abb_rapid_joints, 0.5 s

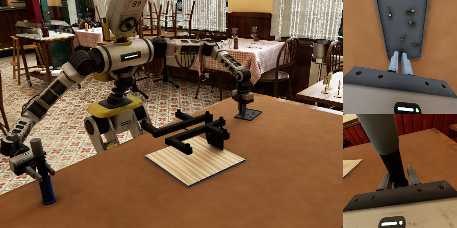R joints 152 136 -137 81 -58 48 -79, 384 -589 115, 95 17 -25, 17 -99 0, 37. L joints 75 72 -98 83 -92 67 94, 421 465 25, 0 0 -100, 99 -13 0, 10. Torso joints 383. Base. Camera 1385 -926 690, -69 63 -37, 69 73 -4
T_ROB_R: MoveAbsJ [151.8,136.1,-136.6,80.6,-58.2,48.0,-78.7], vmax, fine, tool0;
T_ROB_R: g_MoveTo 36.8;
T_ROB_L: MoveAbsJ [75.1,71.9,-97.9,82.9,-92.0,67.3,94.3], vmax, fine, tool0;
T_ROB_L: g_MoveTo 9.6;
Set_torso [382.8];
Set_base [0.0,0.0,0.0];

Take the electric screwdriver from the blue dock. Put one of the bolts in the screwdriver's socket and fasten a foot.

T_ROB_R: MoveAbsJ [152.3,135.8,-136.8,79.7,-58.0,48.3,-79.0], vmax, fine, tool0;
T_ROB_R: g_MoveTo 0.0;
T_ROB_L: MoveAbsJ [73.8,71.1,-98.2,81.7,-92.0,65.8,93.5], vmax, fine, tool0;
T_ROB_L: g_MoveTo 9.8;
Set_base [-0.1,-0.1,0.0];
